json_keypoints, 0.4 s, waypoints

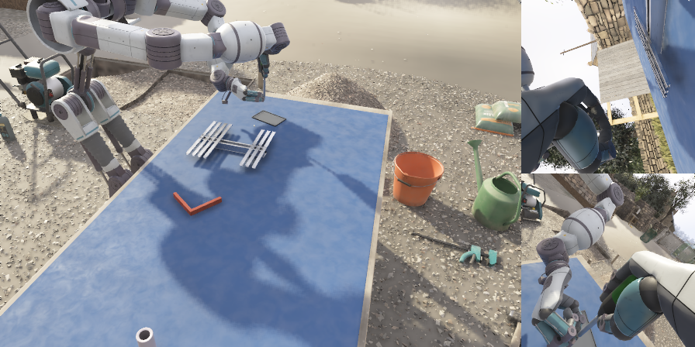R 739 184 296, -6 19 -98, -47 86 19, 21, tips 21 36 154, 33 77 155, 9 78 154. L 743 191 163, 95 26 -18, -30 91 -28, 0, tips 24 -50 133, 28 -65 135, 9 -55 84. Base. Camera 1231 -1426 968, -24 77 -59, 95 31 2
{"right": {"points": [746.0, 161.8, 413.7, 748.4, 166.7, 292.1, 728.8, 202.1, 300.1], "thumb": [21.1, 36.2, 153.6], "index": [33.3, 77.4, 154.6], "middle": [9.0, 78.5, 154.2]}, "left": {"points": [629.3, 159.7, 184.1, 740.2, 200.0, 160.0, 746.3, 181.7, 165.6], "thumb": [24.5, -49.9, 133.2], "index": [28.3, -64.9, 135.1], "middle": [8.9, -54.5, 83.7]}, "base": [0.0, 0.0, 0.000]}

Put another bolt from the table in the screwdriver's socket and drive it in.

{"right": {"points": [746.0, 161.8, 415.2, 744.9, 173.1, 295.0, 732.5, 195.7, 300.1], "thumb": [23.1, 64.2, 144.6], "index": [31.4, 63.5, 149.7], "middle": [8.8, 65.5, 148.3]}, "left": {"points": [629.0, 159.5, 184.3, 739.9, 199.8, 160.2, 745.9, 181.6, 165.8], "thumb": [25.1, -52.4, 132.2], "index": [28.1, -62.3, 133.8], "middle": [8.9, -54.5, 83.8]}}
